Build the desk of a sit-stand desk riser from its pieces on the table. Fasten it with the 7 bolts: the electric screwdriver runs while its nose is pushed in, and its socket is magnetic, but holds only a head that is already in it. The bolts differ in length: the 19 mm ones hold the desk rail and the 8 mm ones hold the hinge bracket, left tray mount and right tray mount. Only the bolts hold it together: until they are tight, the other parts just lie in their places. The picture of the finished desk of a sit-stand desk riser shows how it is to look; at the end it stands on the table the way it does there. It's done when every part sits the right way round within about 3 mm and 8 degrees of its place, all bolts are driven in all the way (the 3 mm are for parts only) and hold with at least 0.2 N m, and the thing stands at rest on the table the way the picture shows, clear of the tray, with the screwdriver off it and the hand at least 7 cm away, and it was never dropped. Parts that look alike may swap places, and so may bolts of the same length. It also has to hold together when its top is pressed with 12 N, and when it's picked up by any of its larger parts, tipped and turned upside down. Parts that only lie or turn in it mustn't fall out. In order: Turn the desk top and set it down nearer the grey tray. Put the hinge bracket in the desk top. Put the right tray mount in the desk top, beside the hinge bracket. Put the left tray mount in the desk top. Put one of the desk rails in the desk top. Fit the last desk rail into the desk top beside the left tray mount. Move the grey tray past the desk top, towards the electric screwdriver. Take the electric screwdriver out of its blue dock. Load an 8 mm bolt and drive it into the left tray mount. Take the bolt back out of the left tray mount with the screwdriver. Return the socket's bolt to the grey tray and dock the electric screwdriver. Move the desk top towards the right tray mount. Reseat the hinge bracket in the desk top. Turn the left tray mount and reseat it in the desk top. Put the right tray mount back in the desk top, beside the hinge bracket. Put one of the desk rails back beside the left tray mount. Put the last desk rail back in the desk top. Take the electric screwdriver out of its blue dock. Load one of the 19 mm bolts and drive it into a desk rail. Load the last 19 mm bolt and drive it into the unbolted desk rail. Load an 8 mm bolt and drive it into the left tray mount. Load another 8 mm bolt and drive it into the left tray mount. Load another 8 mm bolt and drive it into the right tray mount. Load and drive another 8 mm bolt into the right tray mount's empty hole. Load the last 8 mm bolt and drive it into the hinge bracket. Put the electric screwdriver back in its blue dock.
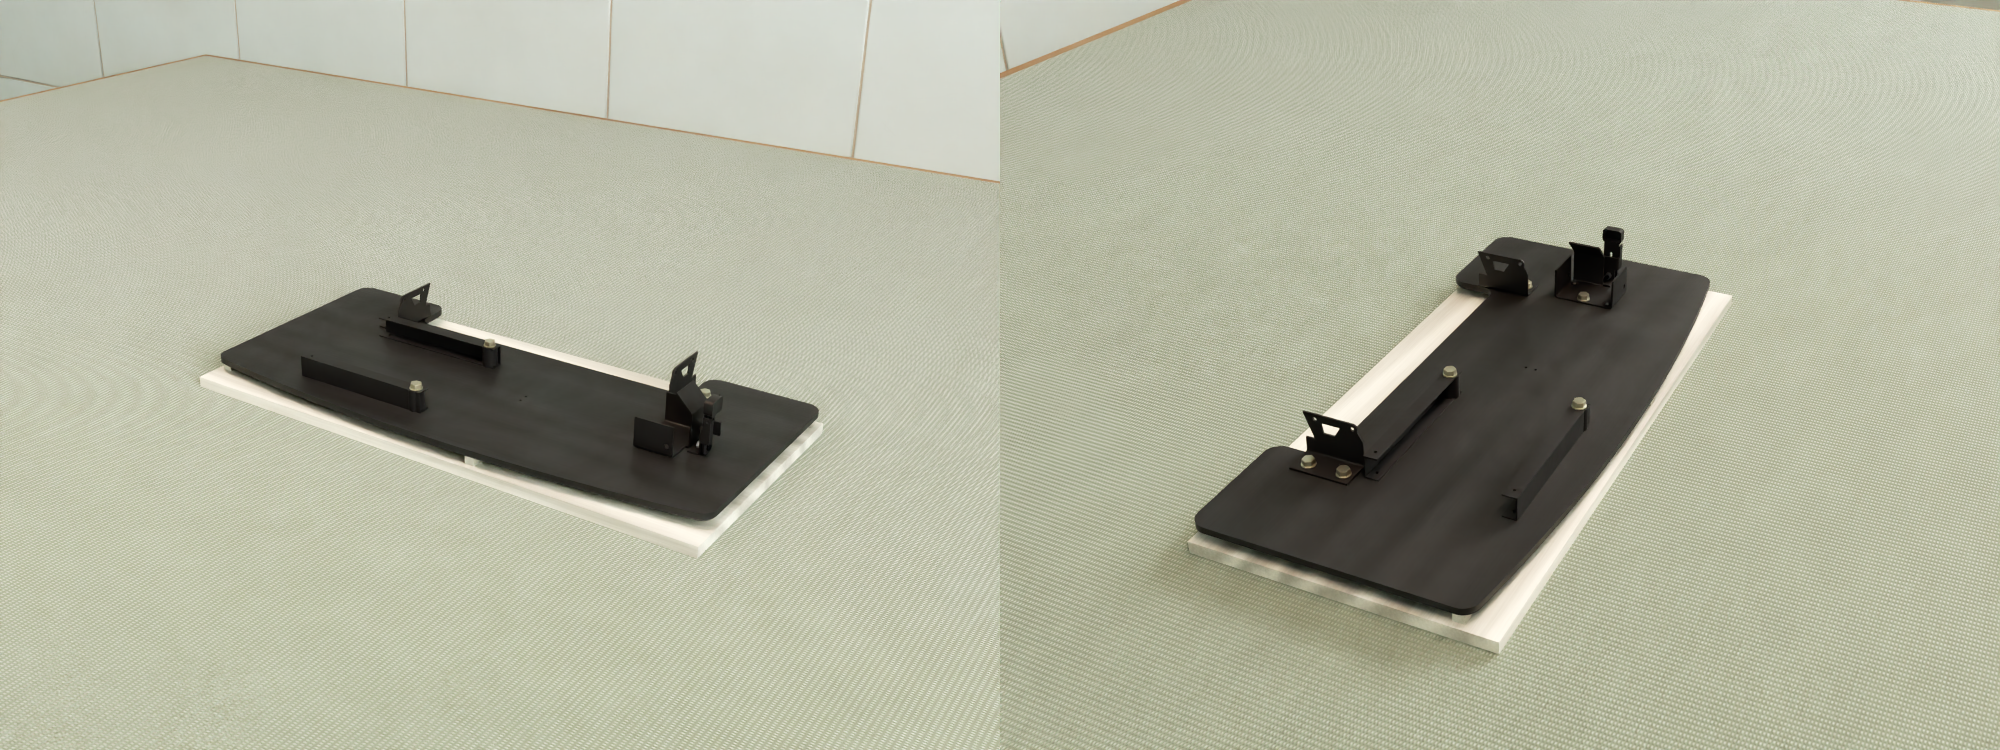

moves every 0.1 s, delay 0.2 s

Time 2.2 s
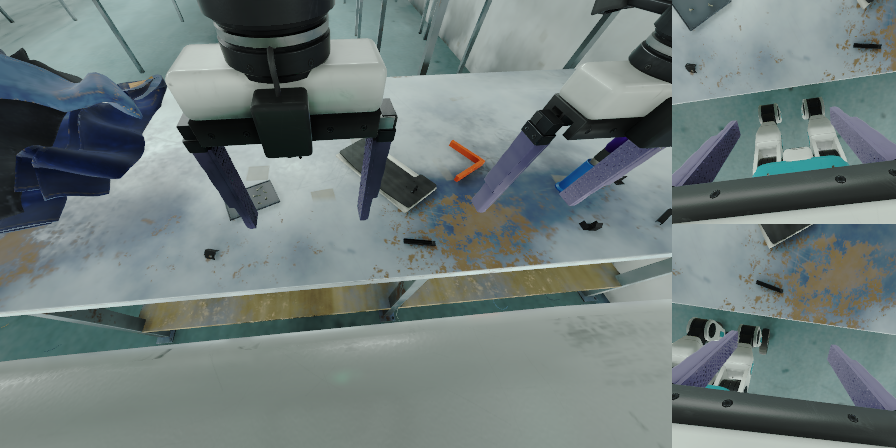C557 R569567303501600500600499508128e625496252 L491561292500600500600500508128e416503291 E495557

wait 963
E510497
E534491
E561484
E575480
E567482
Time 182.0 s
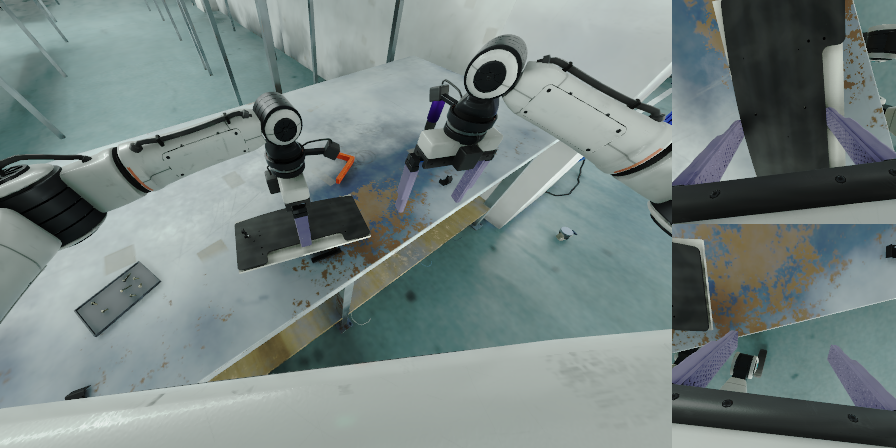C554 R552598336501600500598499520128e612550288 L477615333501600500531499405115e416551296 E494554

R494500502501499500500 L494499499 B500500578
R495500502501499500500 L494499499500499500500 B500500580
R495500502500498500500e497496502 L495499498500499500500 B500500582
R496500502 L497499499 B500500583
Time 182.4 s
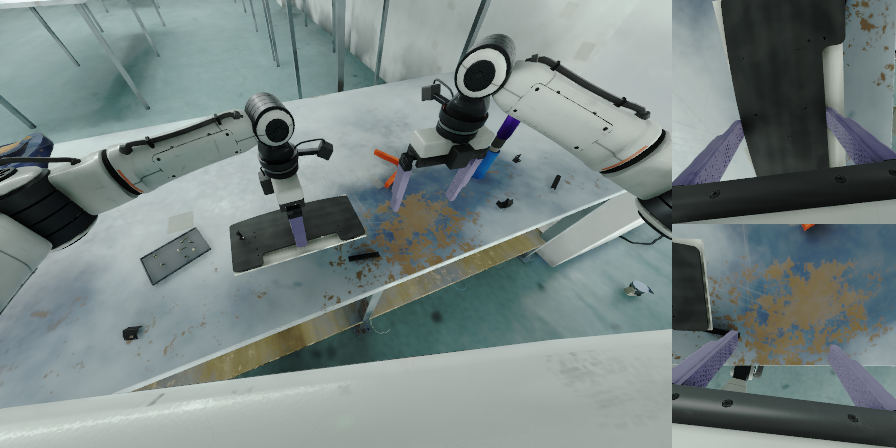C554 R549598337501600500598499522128e610550290 L474615333501600500533499405115e414552295 E494554

R497499501 L498499499500499500500 B500500583
L498500499 B500500584
R499499500 B500500584
B500500583
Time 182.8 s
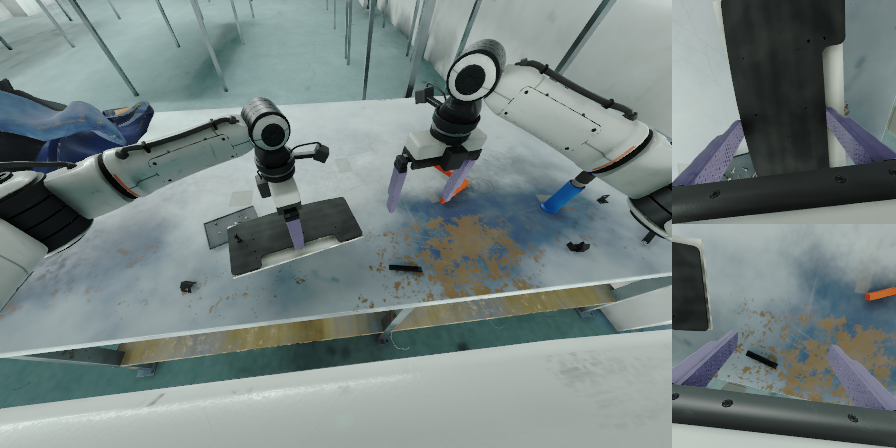C554 R548600338501600500597499524128e608551291 L473616333501600500534500406115e413552295 E494554

R501500500 L501499500 B500500581
R502500499 L502499500 B500500580
R503500499 L502499500500501501500 B500500578
R503500499501501500500 L503499501 B500500576
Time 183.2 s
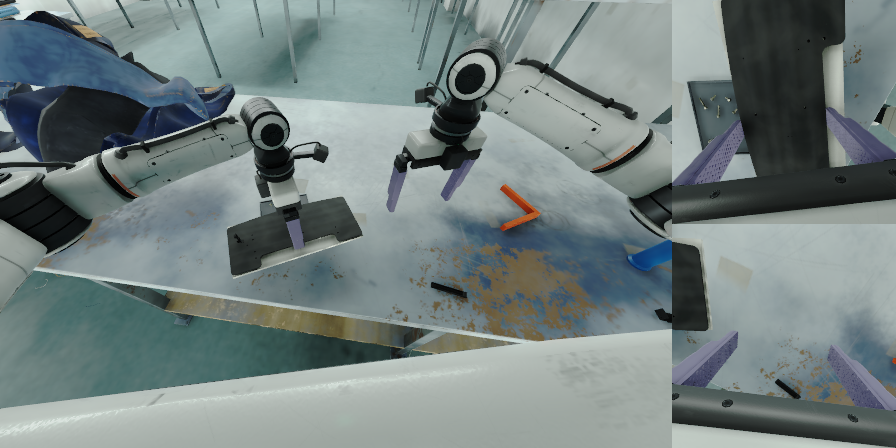C554 R548600338501600500597499524128e606551294 L473616333501600500534500406115e410552292 E494554

R504500498 L504499501500501500500 B500500573
R505500498500501500500 L505499501 B500500570
R505500498 L506498501500501500500 B500500566
R506500497500502500500 L506499501500502500500 B500500562
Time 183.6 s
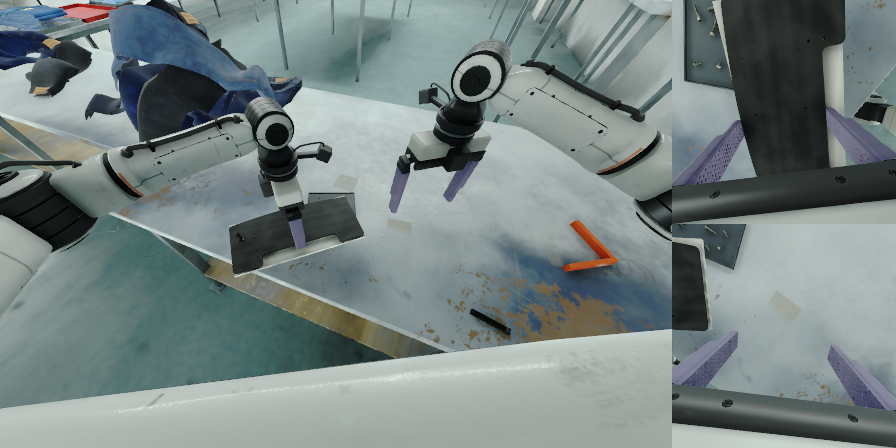C554 R550600337501600500597499522128e609551290 L474616333500600500533500406115e413552295 E494554

R508499497 L507499501500502500500 B500500558
R508499497500502500500 L508499501500502500500 B500500554
R508500496500502500500 L508499502500502500500 B500500549
R509500496500502500500 L508499502500502500500 B500500543
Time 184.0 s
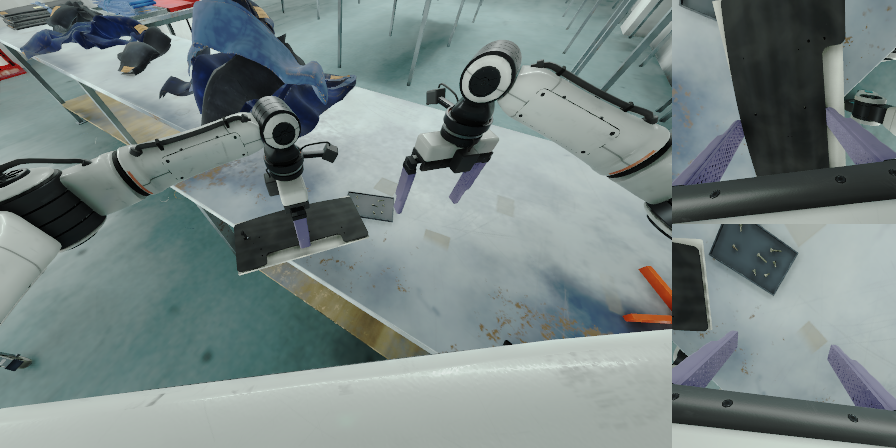C554 R553599336501600500598499520128e611550289 L477616334501600500530500405115e415552295 E494554

R510500496500502501500 L510499501500502500500 B500500537
R510500495500502501500 L511499501500502500500 B500500532
R510500495500503500500 L510499502500502500500 B500500527
R510500495500503500500 L510499502500503500500 B500500521
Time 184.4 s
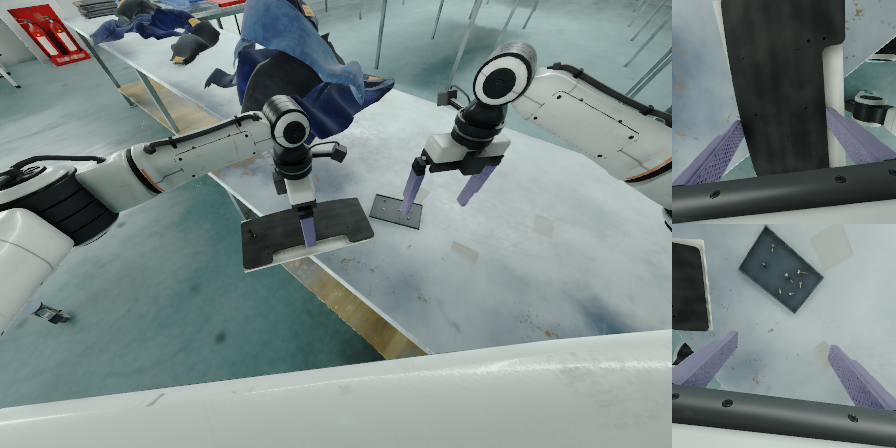C554 R557600335500600500599500517128e613550287 L481616334501600500527500404115e418552295 E494554

R511500495500502500500 L510499502500503500500 B500500515
R511500494500502500500 L512499501500503500500 B500500508
R511500494500503500500 L512499501500502500500 B498500503
R510500494500503500500 L511499501500502500500 B490500500
